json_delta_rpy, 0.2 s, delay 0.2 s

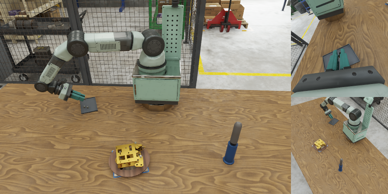R 85 -434 75, -19 83 -53, 98 15 -12, 11. Camera 1105 63 806, -82 -10 -57, -10 99 -3

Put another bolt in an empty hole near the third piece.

{"arm": {"position": {"x": 40.3, "y": 6.1, "z": 5.8}, "rotation": {"roll": -5.2, "pitch": 4.3, "yaw": -3.3}, "grip": 0.00}}
